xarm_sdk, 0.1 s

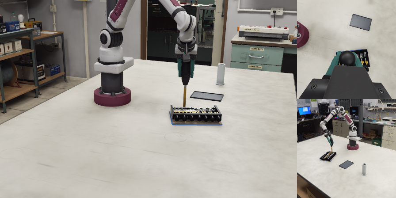R 351 -43 174, -8 46 -88, 98 17 0, 36. Camera 661 -1350 532, -32 89 -33, 94 34 1
arm.set_servo_cartesian([351.0, -43.3, 174.3, 179.9, -27.9, 100.1])
arm.set_gripper_position(382)

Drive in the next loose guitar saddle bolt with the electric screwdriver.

arm.set_servo_cartesian([344.4, -45.7, 174.1, 180.0, -27.9, 100.0])
arm.set_gripper_position(2)
